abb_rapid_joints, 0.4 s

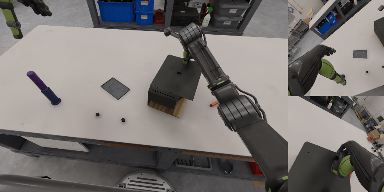R joints 60 7 -39 67 4 -95 59, 659 -152 158, 3 -3 -100, 83 -55 4, 5, tips 18 32 107, 19 59 108, 7 45 62, -10 43 56, -22 42 51. L joints -6 119 37 110 106 -74 37, 416 323 440, 0 0 -100, -100 0 0, 96, tips 15 12 123, 21 -106 124, 4 -106 125, -13 -107 122, -28 -104 102. Torso joints 394. Base. Head 6 53. Camera 97 10 595, 60 6 -80, 11 -99 0
T_ROB_R: MoveAbsJ [60.1,7.5,-38.6,67.1,4.0,-95.0,58.5], vmax, fine, tool0;
T_ROB_R: g_MoveTo 4.6;
T_ROB_R: Set_thumb [17.7,32.5,106.6];
T_ROB_R: Set_index [18.6,59.0,108.1];
T_ROB_R: Set_middle [6.7,45.2,62.4];
T_ROB_R: Set_ring [-10.2,43.1,56.0];
T_ROB_R: Set_little [-21.6,41.8,50.7];
T_ROB_L: MoveAbsJ [-6.2,118.6,36.9,110.2,106.3,-74.0,36.6], vmax, fine, tool0;
T_ROB_L: g_MoveTo 96.0;
T_ROB_L: Set_thumb [15.0,12.0,123.1];
T_ROB_L: Set_index [21.1,-105.6,124.2];
T_ROB_L: Set_middle [3.9,-106.2,125.3];
T_ROB_L: Set_ring [-12.6,-106.9,121.5];
T_ROB_L: Set_little [-28.1,-104.4,102.2];
Set_torso [394.4];
Set_base [0.0,0.0,0.0];
Set_head [6.1,52.8];

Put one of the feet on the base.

T_ROB_R: MoveAbsJ [59.3,7.4,-38.7,67.0,3.7,-94.4,59.0], vmax, fine, tool0;
T_ROB_R: g_MoveTo 0.0;
T_ROB_R: Set_thumb [17.5,35.4,104.6];
T_ROB_R: Set_index [19.6,52.9,104.4];
T_ROB_R: Set_middle [6.7,44.4,63.1];
T_ROB_R: Set_ring [-10.7,42.6,55.6];
T_ROB_R: Set_little [-21.0,41.2,51.2];
Set_base [0.0,0.1,0.0];
